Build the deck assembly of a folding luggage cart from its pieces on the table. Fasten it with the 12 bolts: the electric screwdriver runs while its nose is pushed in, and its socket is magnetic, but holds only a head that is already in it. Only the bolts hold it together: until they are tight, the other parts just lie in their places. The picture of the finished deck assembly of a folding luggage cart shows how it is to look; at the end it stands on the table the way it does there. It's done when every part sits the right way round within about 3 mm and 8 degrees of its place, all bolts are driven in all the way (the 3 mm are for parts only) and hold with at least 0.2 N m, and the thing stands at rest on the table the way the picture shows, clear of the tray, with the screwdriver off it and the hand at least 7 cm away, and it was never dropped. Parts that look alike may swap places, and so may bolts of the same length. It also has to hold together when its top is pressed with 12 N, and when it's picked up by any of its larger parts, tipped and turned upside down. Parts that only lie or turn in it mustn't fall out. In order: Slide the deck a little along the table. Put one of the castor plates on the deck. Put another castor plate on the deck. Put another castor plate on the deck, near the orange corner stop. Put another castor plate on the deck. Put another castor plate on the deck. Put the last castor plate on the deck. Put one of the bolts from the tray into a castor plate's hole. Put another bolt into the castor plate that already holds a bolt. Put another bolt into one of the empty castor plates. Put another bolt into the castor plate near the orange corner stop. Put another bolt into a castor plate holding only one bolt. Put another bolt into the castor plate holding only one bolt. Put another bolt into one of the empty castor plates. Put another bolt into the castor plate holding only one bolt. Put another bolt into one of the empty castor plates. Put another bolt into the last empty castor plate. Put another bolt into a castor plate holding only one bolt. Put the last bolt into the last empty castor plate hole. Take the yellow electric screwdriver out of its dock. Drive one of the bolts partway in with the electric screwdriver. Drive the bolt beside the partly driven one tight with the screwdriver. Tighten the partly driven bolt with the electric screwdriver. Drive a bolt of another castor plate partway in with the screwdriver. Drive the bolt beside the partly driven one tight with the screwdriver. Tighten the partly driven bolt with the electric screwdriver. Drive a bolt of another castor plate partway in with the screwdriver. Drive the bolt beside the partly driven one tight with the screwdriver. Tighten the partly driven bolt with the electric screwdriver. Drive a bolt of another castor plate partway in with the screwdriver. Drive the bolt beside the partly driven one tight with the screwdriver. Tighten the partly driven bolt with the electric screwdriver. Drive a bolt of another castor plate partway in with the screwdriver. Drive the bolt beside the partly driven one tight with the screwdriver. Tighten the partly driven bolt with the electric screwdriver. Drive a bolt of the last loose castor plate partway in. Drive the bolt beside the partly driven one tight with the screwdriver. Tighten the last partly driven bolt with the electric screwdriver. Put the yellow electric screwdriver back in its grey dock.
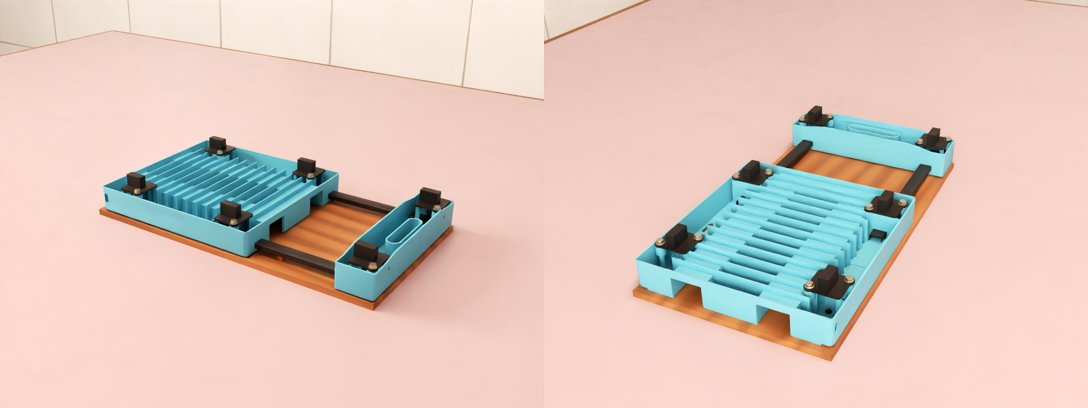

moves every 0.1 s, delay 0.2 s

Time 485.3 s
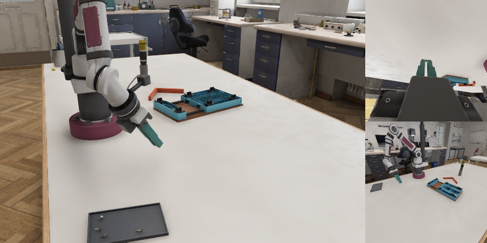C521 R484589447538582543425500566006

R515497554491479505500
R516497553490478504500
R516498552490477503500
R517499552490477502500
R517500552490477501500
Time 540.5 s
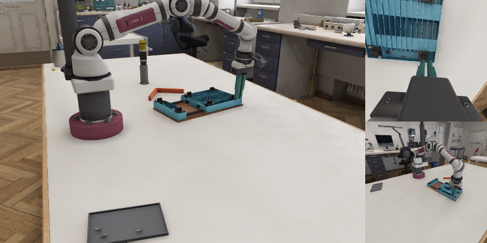C521 R554592552496600508582499557006

hold
R500503499
R499502499
hold
R499502499
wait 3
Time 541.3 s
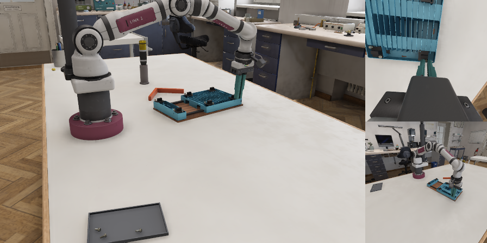C521 R554592551496600508582499557006

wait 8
R499502499
hold
R499502499
hold
hold
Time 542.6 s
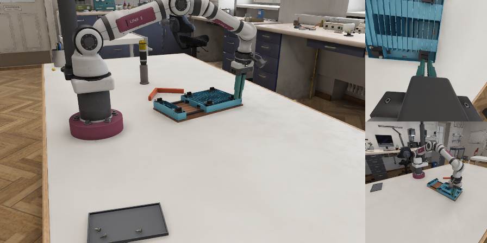C521 R554593551496600508582499557006

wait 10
R499501499
R499501500499500500504
hold
R499500500
hold
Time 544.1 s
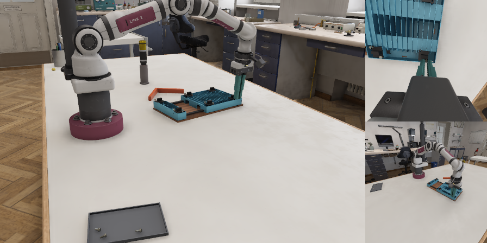C521 R554593551496600508582499557006

hold
R500495500
R500489499
R497488492500503500500
R491491482500507500504
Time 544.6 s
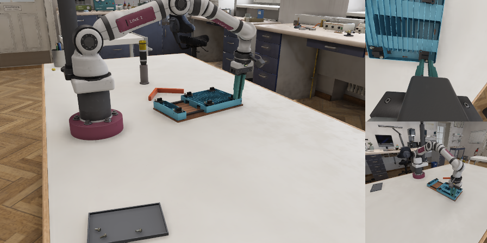C521 R553592551496600508582499557010

R484495468500512500500
R478498457499517500500
R475499451499520501497
R474500450499520501500
R473500450499520501500
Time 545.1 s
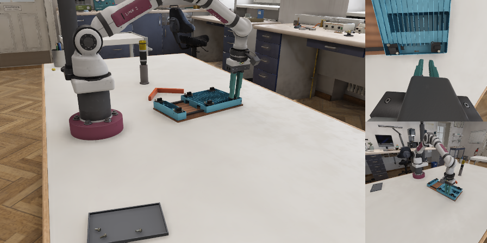C521 R548588539498600508591498542014

R473500449498520501508
R474501449498520501500
R474501449498521501500
R474501449498521501500
R474500449498520501500
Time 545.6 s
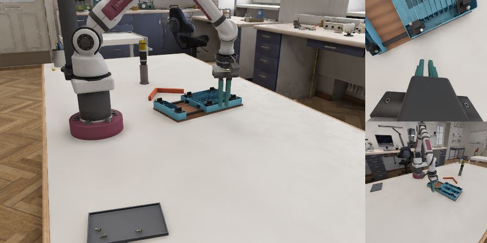C521 R534588513501600508600498507012

R474501448498520502500
R474501448498521502504
R474501449498521501500
R474500449498520501497
R474501449498520502500
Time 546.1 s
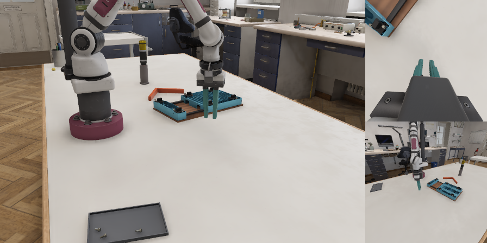C521 R520588486503600506595499470016

R475501449498521502500
R474501449498521501500
R474502448498521501500
R474502448498521502500
R473502448498522502500
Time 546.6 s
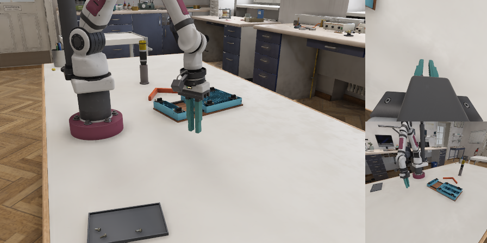C521 R507588460504600504578499438013

R473502448498522502500
R474502448498521502500
R474502449498521502500
R474503449498522502500
R474503448498522502500
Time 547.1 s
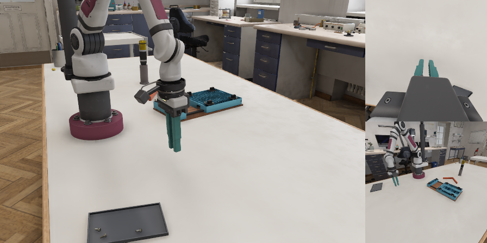C521 R493589433503600502549500413013

R474502448498522502500
R474502448498522502500
R474503447499522502500
R474503448499522502500
R474503448499522502500
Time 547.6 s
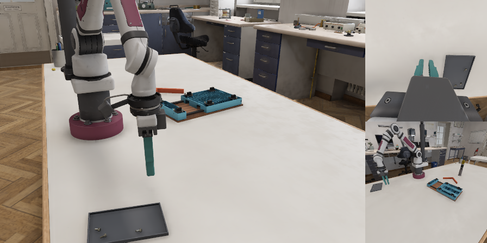C521 R479591407502600500512500401013

R474503449498522501500
R474503450498521501500
R477504458499518501500
R483506469499514501500
R491505482499508501500
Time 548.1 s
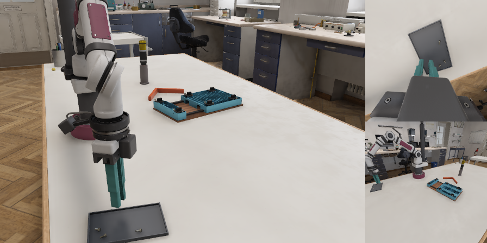C521 R466592381500600500474500404013

hold
R499501498
R500500499
R500500499
hold
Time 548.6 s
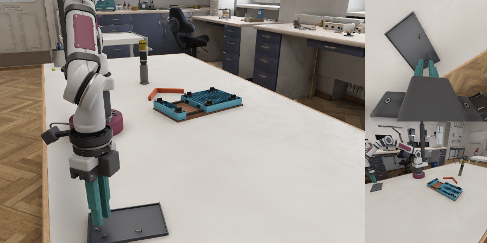C521 R461594373499600500461500408013

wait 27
R499502500500502500503
R497507501500508500500
R495512502500512500500
R495514501500510500497
R497512500499506500500
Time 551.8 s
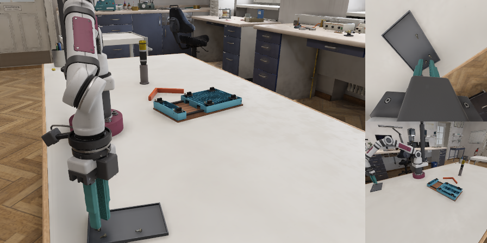C521 R460596373499600500455500411016

R498509500
R499506500500501500500
hold
hold
R500501500500500500497
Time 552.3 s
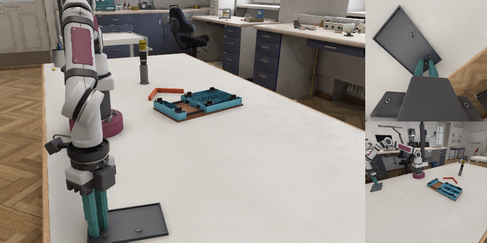C521 R459601373499600500448499415013

hold
R500501500500500500497
hold
hold
hold
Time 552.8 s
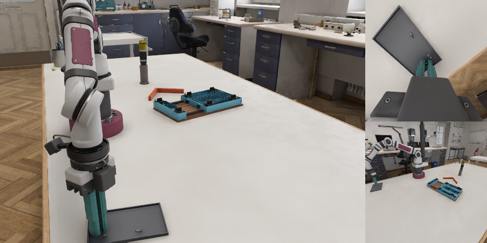C521 R459601373499600500448499415006

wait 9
R500499500
R500496500
R500493500500496500500
R500493500500487500500
R499495501500477500500
R499498501500467500500
R499499501500461500500
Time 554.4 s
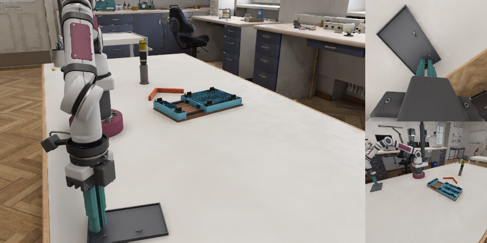C521 R459598373499600500459499409006

R499500502500459500500
R499500502500461501500
R499501501500463501500
R499503501500471500500
R500508501500484500500
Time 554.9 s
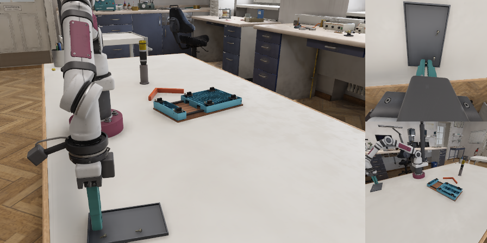C521 R459598374499600499526499403006

R500509500500494500500
R500505500
hold
hold
hold
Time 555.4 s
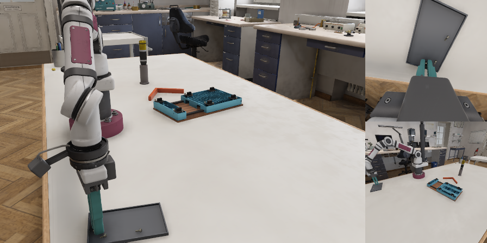C521 R459601374499600498546499411006

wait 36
R500501500500500500507
hold
hold
hold
R500500500
R500497500
R500494500500500501504
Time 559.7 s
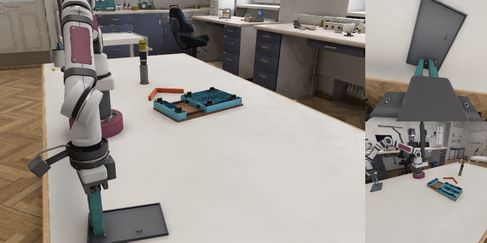C521 R459601374499600498546499411013

R499493500497500507500
R499493499493500514505
R500494499489500522500
R500496500486500527505
R500496499484500530500
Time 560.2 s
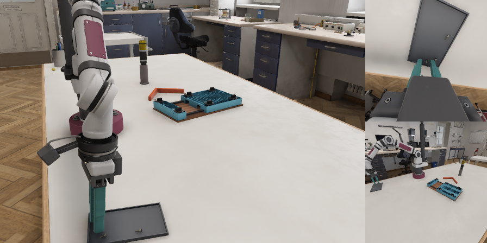C521 R458598374486599492546500411022

R501496499482500533500
R502496499481500535500
R503497500480500536500
R503498500482500532500
R502500500485500526500
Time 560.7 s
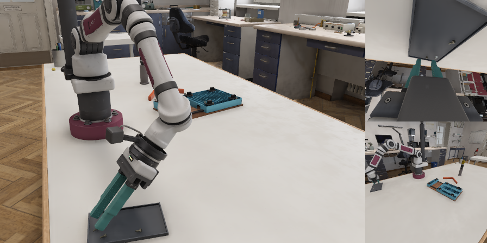C521 R458596374436569467546500411027

R501501501491500516500
hold
hold
R499501500500500501500
hold
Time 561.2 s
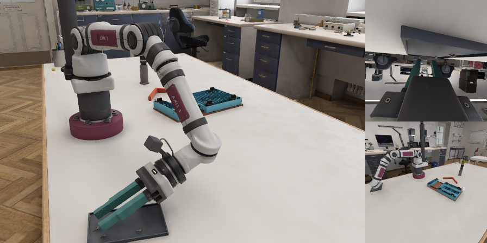C521 R459596374419540457546499411027

R500500500
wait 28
R500500500500500500495
R498502498500496500500
R495505497500492500500
R496506498500492500495
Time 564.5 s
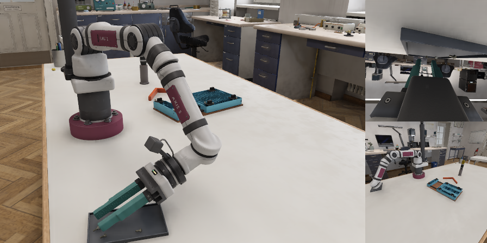C521 R459596374419539458546500411027

R498507499
R500505500
hold
hold
R500501500501500500495
